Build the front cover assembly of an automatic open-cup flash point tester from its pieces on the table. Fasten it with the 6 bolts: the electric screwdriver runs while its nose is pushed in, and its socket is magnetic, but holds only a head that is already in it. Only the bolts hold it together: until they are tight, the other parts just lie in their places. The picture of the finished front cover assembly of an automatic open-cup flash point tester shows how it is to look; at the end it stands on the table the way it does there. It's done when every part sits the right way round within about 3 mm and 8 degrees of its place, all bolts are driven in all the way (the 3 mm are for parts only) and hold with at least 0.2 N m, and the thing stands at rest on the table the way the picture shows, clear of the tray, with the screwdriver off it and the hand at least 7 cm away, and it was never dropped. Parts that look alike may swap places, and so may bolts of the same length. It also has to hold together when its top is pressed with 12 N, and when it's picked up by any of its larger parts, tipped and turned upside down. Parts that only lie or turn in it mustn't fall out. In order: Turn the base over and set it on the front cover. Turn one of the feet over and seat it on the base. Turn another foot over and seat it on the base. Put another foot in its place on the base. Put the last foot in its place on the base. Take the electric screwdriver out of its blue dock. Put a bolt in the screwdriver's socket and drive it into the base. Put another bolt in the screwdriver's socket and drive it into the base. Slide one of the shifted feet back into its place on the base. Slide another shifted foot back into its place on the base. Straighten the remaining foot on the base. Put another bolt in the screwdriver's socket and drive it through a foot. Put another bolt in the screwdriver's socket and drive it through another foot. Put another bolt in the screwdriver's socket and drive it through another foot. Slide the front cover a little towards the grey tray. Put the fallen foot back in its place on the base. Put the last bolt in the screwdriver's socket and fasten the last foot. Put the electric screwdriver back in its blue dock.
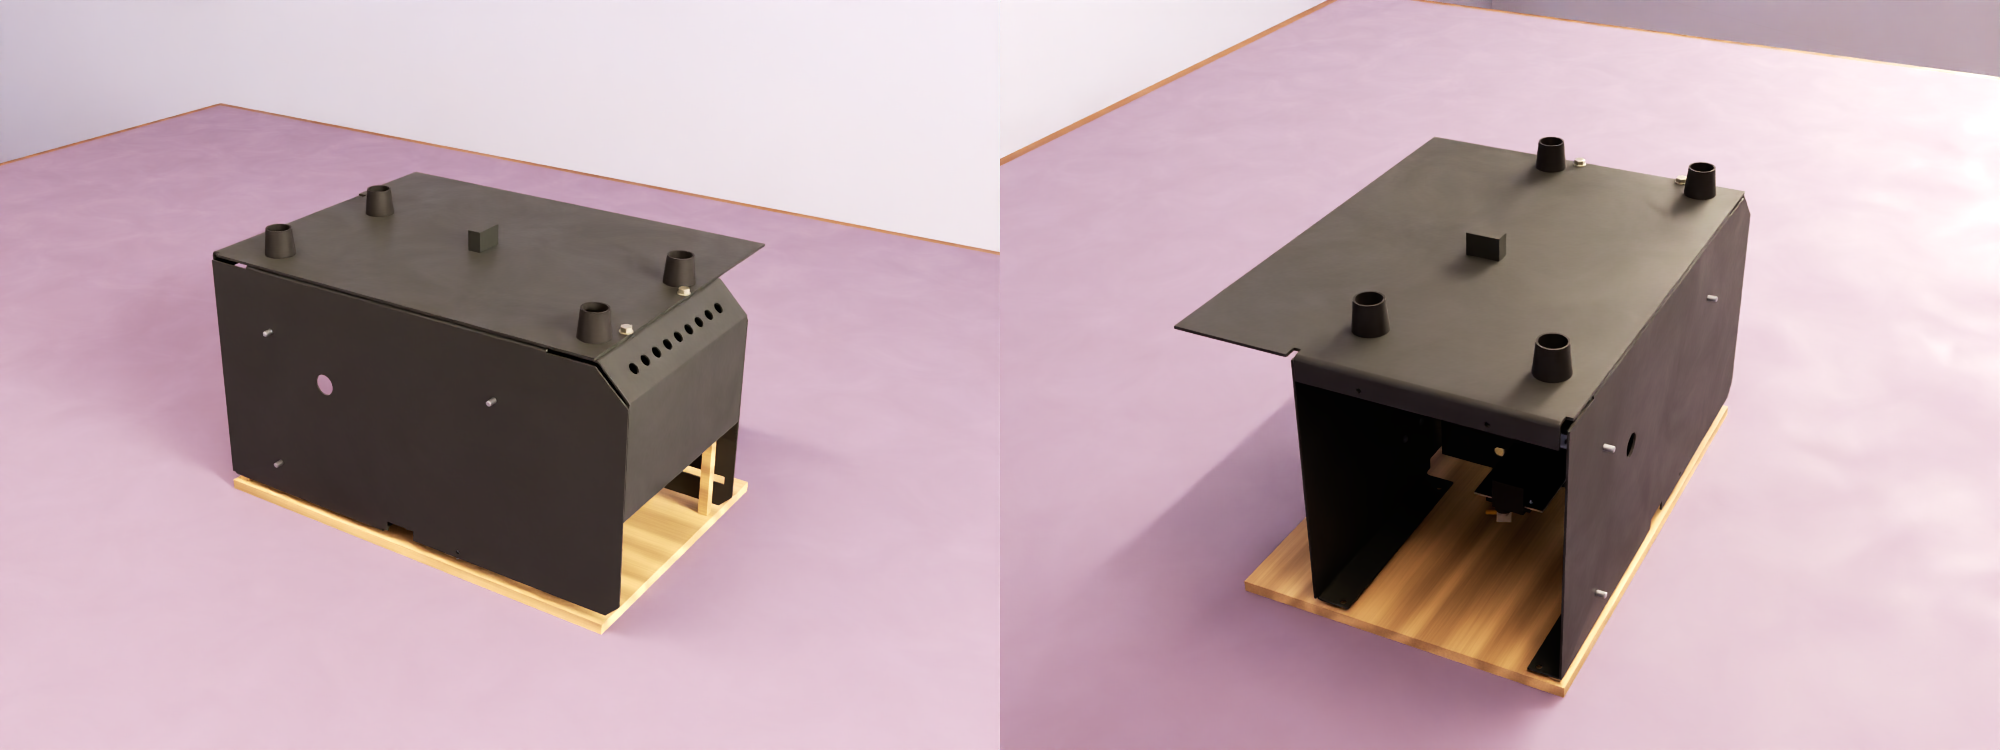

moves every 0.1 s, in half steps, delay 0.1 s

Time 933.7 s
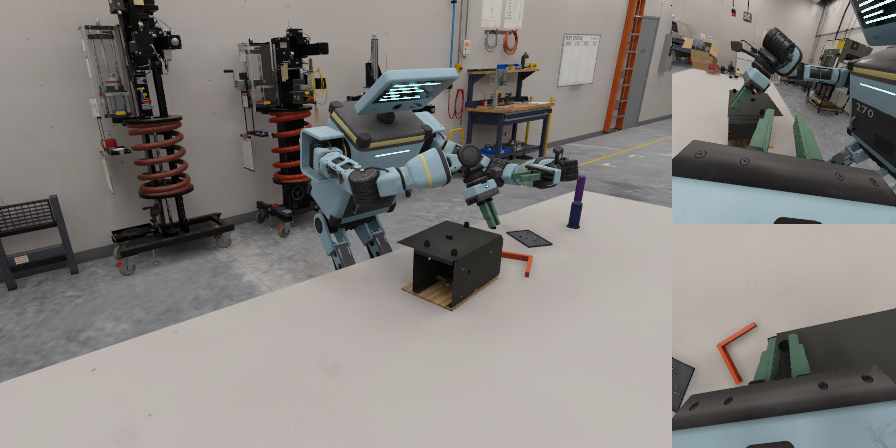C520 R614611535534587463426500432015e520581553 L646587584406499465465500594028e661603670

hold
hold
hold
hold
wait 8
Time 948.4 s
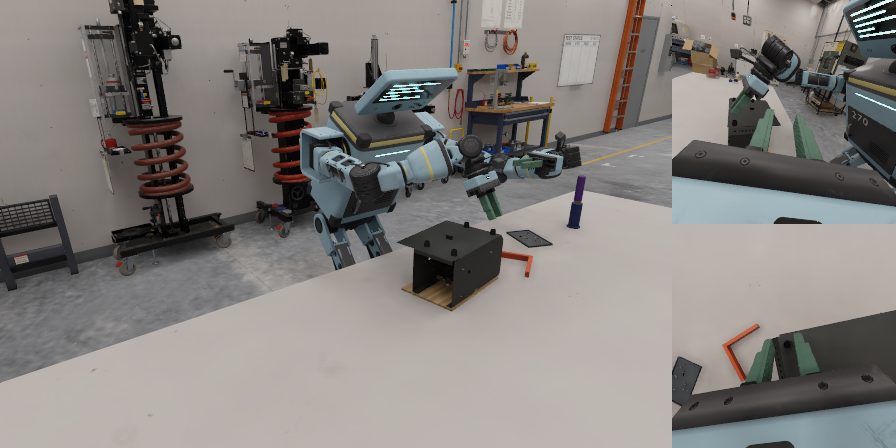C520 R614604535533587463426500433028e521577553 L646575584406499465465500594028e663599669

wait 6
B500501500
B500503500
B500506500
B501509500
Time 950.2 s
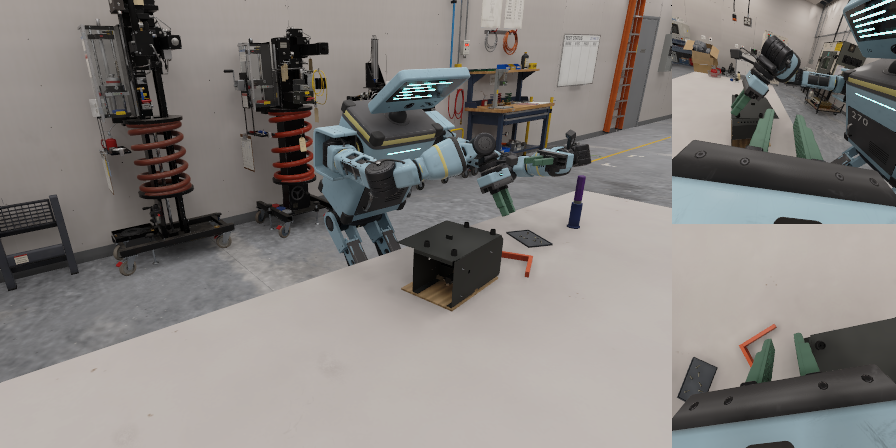C520 R627604543533587463426500433028e535577561 L660575592406499465465500594028e676599676

B502532500
B502534500
B502535500
B503536500
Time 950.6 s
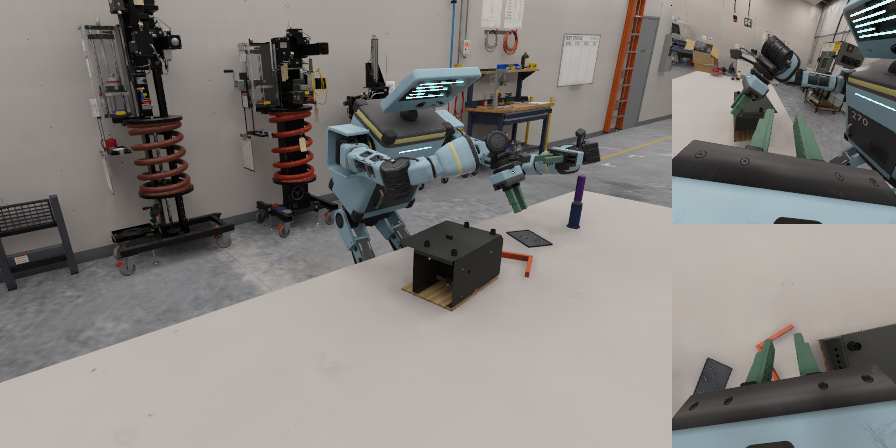C520 R639604550533587463426500433028e547577568 L672575599406499465465500594028e688599684

B503537500
B502538500
B502539500
B503539500
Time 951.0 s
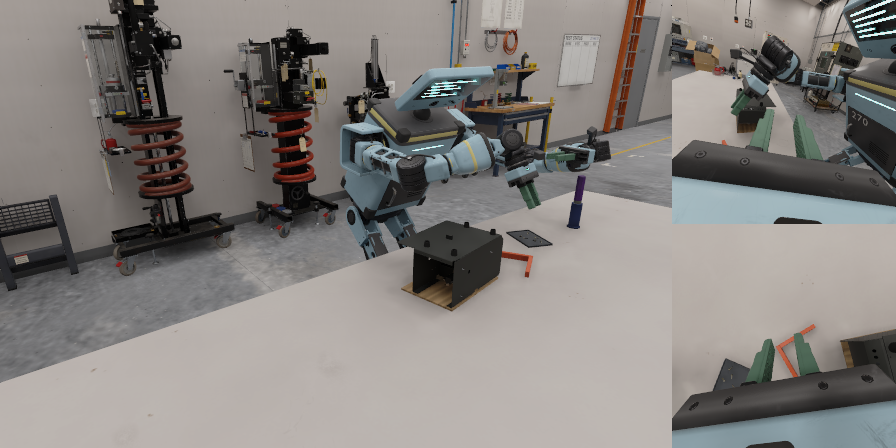C520 R653604558533587463426500433028e561577576 L686576607406499465465500594028e702599692

B503540500
B503539500
B502539500
B502538500
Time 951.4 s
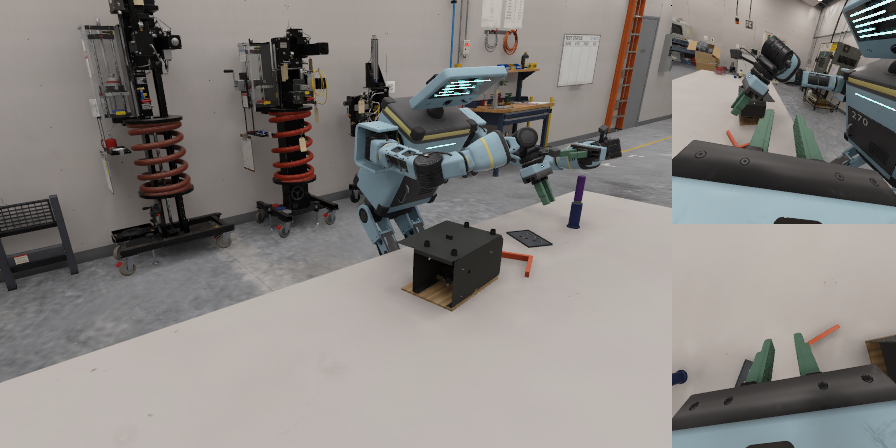C520 R667604565533587463426500433028e576577585 L699575615406499465465500594028e717599700

B502537500
B503536500
B503535500
B502533500
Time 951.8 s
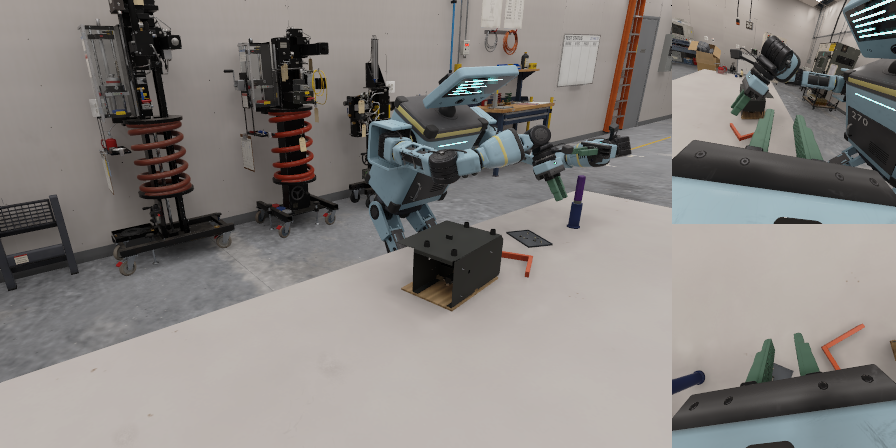C520 R681603574533587463426500433028e590577593 L713575623406499465465500594028e732599708

B502531500
B502529500
B502527500
B502525500
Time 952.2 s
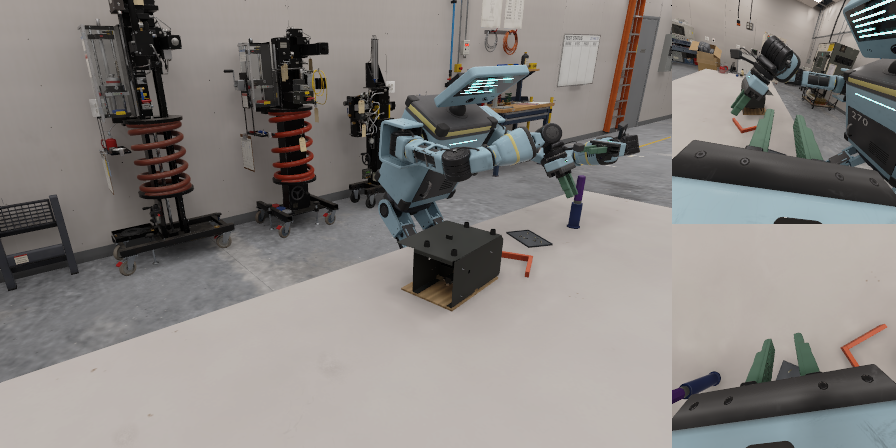C520 R693603581533587463426500433028e602577600 L726575630406499465465500594028e744599715

B501523500
B501520500
B501517500
B501514500
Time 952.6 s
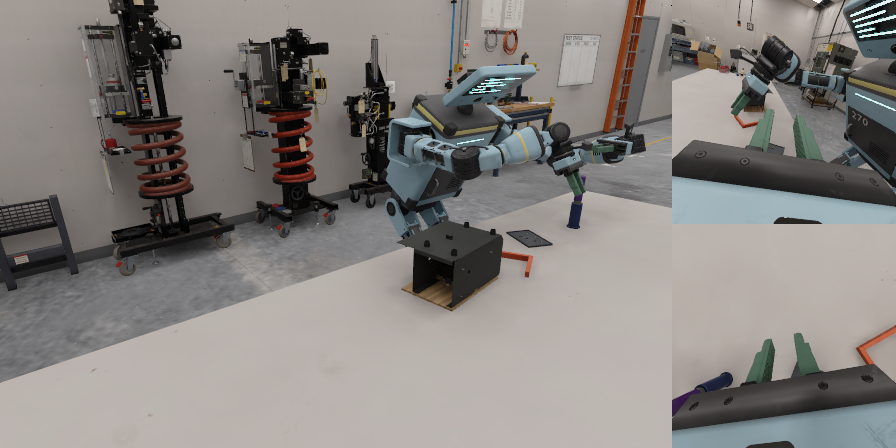C520 R704604587533587463426500433028e611577605 L736575636406499465465500594028e752599720

B501511500
B501509500
B500506500
hold
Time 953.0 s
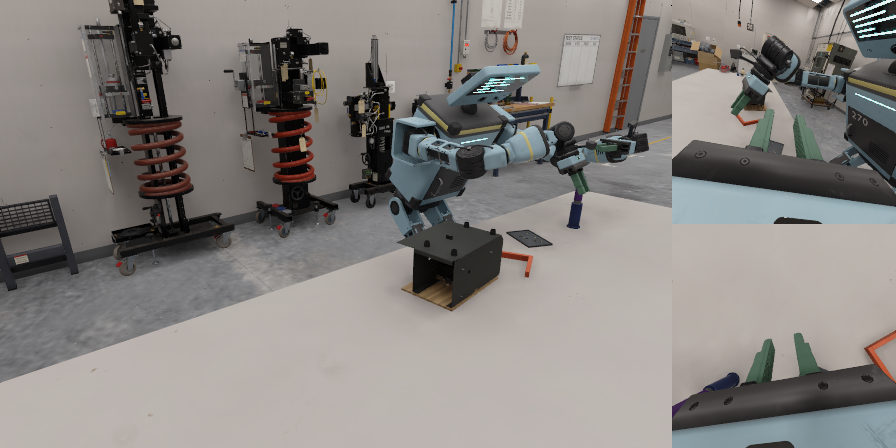C520 R708604589533587463426500433028e616577608 L740575638406499465465500594028e757599723

hold
hold
hold
hold
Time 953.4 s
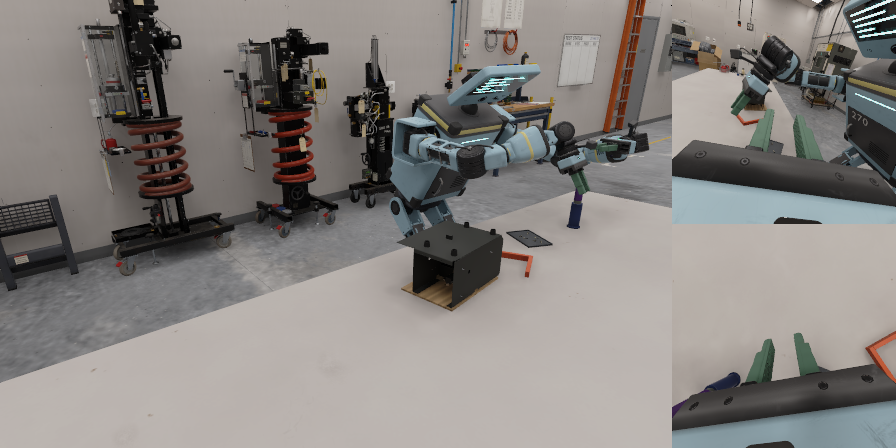C520 R708604590533587463426500433028e616577608 L741575639406499465465500594028e757599723

hold
hold
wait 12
R500500500500498500510
R502504508497492498500
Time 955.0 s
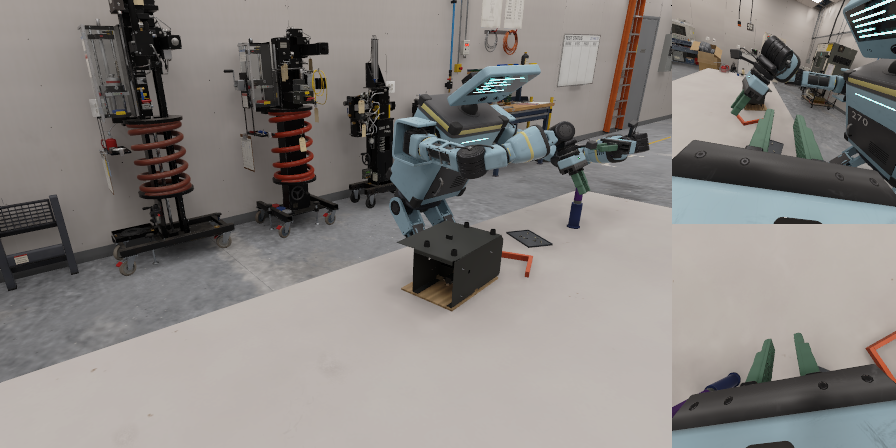C520 R708604590533587463426500433028e616577608 L741575639406499465465500594028e757599723

R503510517495484494517
R506516531491472489500
R506520541488462482510
R507522549486454478500
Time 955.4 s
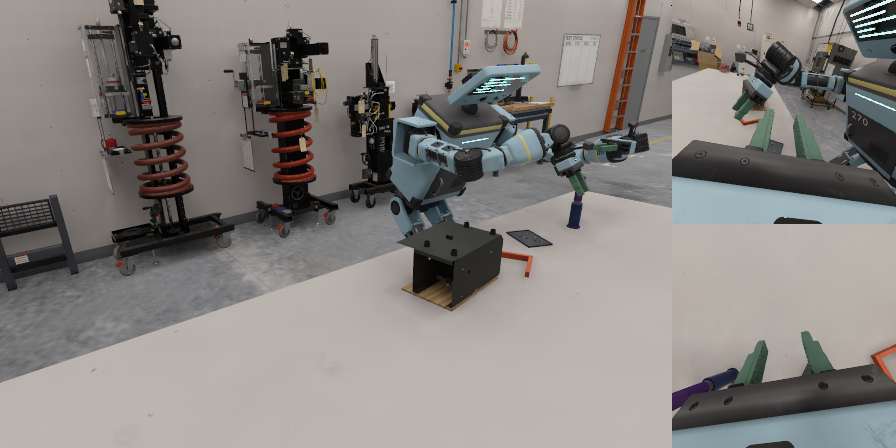C520 R709605593542584464435500424048e612580607 L741575639406499465465500594028e757599723

R507524553487450476510
R507526556490450476500
R507524556491450474504
R509524557494450474500
